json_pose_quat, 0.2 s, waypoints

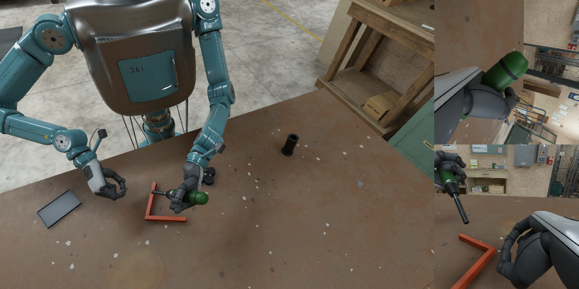R 489 -204 82, 31 59 -74, 94 -31 15, 0, tips 18 40 105, 21 52 108, 7 45 63. L 652 -104 227, 32 -85 42, -63 13 76, 0, tips 35 -64 102, 20 -38 67, 5 -38 66. Base. Camera 893 -102 744, -54 28 -79, 43 90 3
{"right": {"position": [0.489, -0.204, 0.082], "rotation": [0.149, -0.741, -0.568, -0.326], "gripper": 0.000, "thumb": [0.018, 0.040, 0.105], "index": [0.021, 0.052, 0.108], "middle": [0.007, 0.045, 0.063]}, "left": {"position": [0.652, -0.104, 0.227], "rotation": [0.750, 0.537, -0.058, 0.381], "gripper": 0.000, "thumb": [0.035, -0.064, 0.102], "index": [0.020, -0.038, 0.067], "middle": [0.005, -0.038, 0.066]}, "base": [0.000, 0.000, 0.000]}

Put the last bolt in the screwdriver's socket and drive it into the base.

{"right": {"position": [0.492, -0.195, 0.083], "rotation": [0.155, -0.763, -0.504, -0.375], "gripper": 0.001, "thumb": [0.018, 0.044, 0.104], "index": [0.021, 0.047, 0.105]}, "left": {"rotation": [0.749, 0.539, -0.057, 0.381], "thumb": [0.034, -0.065, 0.102], "index": [0.022, -0.046, 0.058], "middle": [0.006, -0.048, 0.058]}}
